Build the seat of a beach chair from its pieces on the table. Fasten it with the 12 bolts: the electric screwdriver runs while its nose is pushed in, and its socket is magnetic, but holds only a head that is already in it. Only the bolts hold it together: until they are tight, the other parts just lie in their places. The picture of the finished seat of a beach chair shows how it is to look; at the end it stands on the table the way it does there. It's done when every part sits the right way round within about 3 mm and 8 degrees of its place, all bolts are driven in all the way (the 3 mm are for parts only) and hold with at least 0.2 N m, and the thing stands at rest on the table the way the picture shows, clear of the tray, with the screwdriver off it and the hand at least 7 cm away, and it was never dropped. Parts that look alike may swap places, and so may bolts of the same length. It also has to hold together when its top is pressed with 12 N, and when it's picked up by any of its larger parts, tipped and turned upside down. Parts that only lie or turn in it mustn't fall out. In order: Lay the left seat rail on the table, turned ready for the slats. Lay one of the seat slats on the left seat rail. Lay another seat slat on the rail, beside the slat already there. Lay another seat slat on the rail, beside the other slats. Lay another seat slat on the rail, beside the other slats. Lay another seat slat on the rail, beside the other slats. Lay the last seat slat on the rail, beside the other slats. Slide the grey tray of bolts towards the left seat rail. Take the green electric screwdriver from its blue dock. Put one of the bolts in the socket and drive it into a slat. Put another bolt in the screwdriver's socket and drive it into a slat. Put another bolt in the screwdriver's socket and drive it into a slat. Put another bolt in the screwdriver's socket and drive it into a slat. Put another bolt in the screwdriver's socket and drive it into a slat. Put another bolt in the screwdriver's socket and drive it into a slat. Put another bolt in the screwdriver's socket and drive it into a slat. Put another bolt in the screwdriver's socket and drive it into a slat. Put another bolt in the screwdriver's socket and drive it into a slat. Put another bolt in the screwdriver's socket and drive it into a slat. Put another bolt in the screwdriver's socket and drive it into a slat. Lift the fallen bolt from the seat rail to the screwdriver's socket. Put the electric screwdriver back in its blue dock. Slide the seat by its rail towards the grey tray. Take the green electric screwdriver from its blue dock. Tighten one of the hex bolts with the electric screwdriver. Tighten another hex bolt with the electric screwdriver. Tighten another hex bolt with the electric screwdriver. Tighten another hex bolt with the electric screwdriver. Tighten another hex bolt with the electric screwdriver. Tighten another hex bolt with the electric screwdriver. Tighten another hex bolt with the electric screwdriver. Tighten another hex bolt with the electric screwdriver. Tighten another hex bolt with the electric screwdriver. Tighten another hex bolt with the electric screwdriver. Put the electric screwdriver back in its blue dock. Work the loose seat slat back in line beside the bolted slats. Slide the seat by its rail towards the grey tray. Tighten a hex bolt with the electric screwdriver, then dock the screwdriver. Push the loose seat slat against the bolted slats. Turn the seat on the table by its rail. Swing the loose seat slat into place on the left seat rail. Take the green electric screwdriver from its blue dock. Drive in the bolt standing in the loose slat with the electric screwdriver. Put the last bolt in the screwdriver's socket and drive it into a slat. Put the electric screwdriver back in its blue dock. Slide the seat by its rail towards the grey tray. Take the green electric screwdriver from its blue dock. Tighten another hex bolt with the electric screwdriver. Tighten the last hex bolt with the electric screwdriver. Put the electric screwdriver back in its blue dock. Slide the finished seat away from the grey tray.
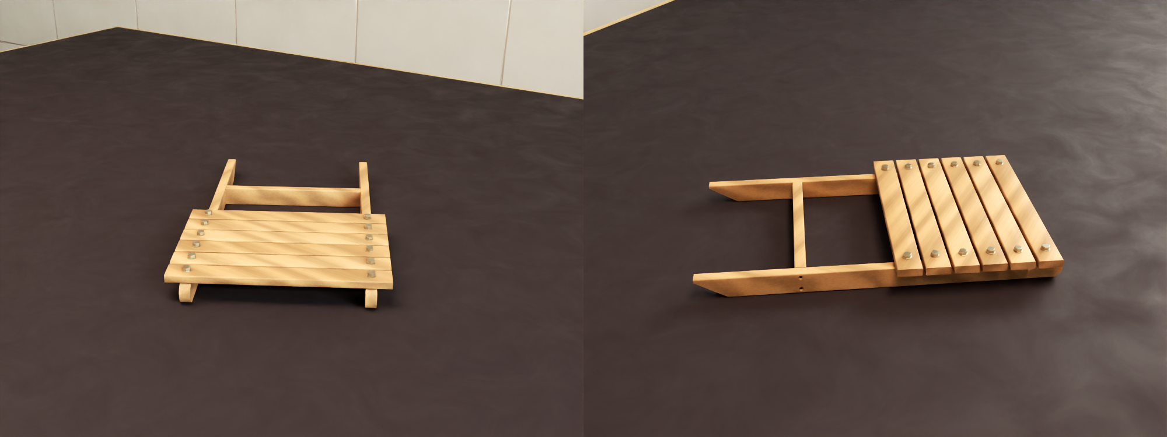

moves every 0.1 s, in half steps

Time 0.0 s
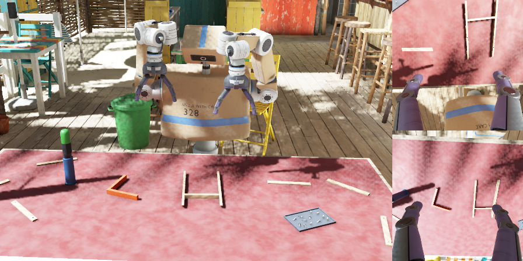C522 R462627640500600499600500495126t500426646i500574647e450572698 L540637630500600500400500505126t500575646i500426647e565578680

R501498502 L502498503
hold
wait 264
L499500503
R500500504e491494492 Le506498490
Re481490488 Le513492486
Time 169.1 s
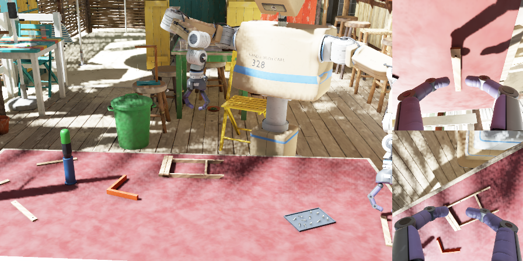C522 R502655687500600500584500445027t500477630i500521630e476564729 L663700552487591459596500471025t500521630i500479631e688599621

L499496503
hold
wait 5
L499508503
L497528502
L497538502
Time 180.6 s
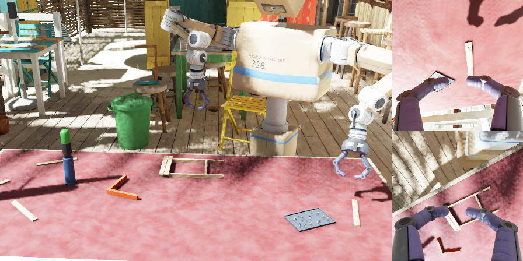C522 R502655687500600500584500445027t500477630i500521630e476565729 L639685588479591464588501453029t500523630i500478631e701594628

L430460550502578508500t500501500i500499500
L428472551500588512500
L428482547493592516500t500501500
L429488546487592521500t500501500
L432488546483590526500t500501500i500499500e492502493
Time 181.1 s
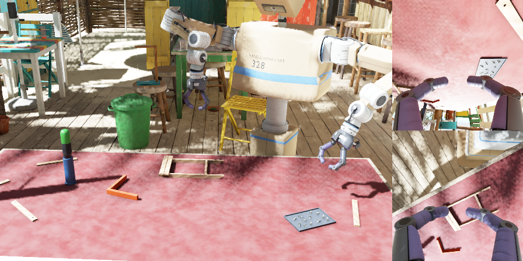C522 R502655687500600500584500445027t500477630i500521630e476565729 L620679601449585488528504404031t500524630i500477631e702594630

L433488548476590530500t500501500
L436488546472586535500t500501500i500498500
L440490544469580539500t500501500
L441490541465576543500t500502500
L437492543462574550500t500501500i500499499
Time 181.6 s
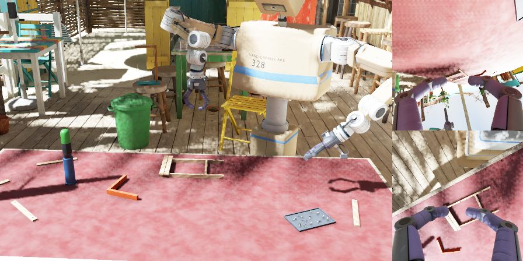C522 R502655687500600500584500445027t500477630i500521630e476565729 L603676613425564515459473413034t500526630i500475631e697597626

L434494543458570555500t500501500
L434494543457562557500e446538474
L432494546454556561500
L429492548450552566500
L426492552451546567500
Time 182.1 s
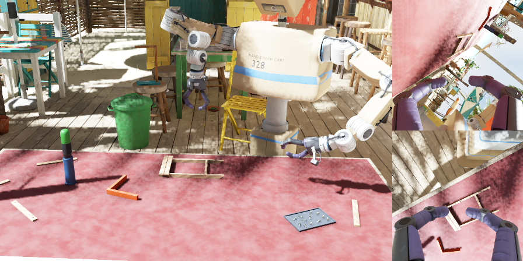C522 R502655687500600500584500445027t500477630i500521630e476565729 L585674624414531540453421461035t500526630i500474630e683608620

L422490552452538569500
L422488552457530569500
L430490547466520557500
L442492540476512542500
L456494532484506528500
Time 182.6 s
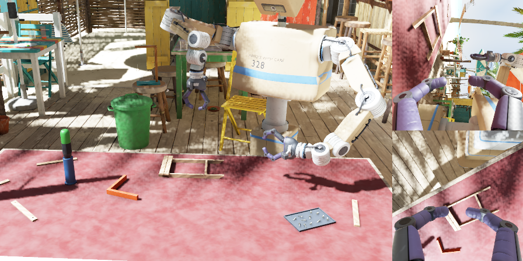C522 R502655687500600500584500445027t500477630i500521630e476565729 L567672636416503554494400497035t500526630i500474630e665624622

L471496521489504518500
L485496511
hold
hold
hold
hold
